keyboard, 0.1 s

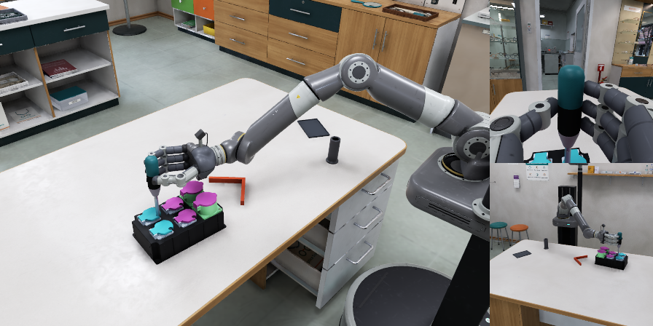R -239 682 925, -86 -1 -50, -50 0 86, 29, tips 0 -29 176, 30 24 178, 0 24 178, -30 24 178. Base. Camera 915, 1 57 82, 100 -1 0

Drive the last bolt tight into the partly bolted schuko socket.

> f1 w2 x15
